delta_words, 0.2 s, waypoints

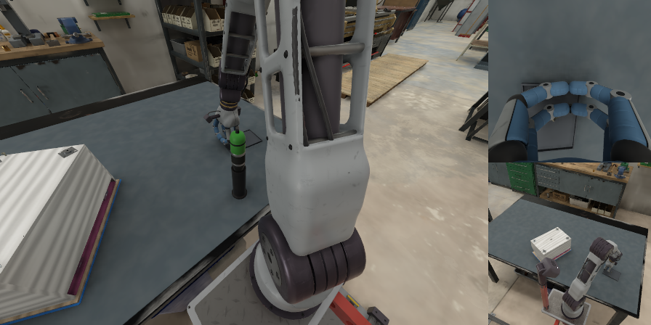R -77 421 539, -16 99 5, -61 -14 78, 0, tips 18 -8 130, 18 7 130, -18 9 131, -18 -8 131. Base. Camera 439, 0 72 70, 100 0 0

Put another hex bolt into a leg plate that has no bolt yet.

R up 1 near 1 ccw 1 tipright 1t500500500i500497499m500496498r500504498 B500500500
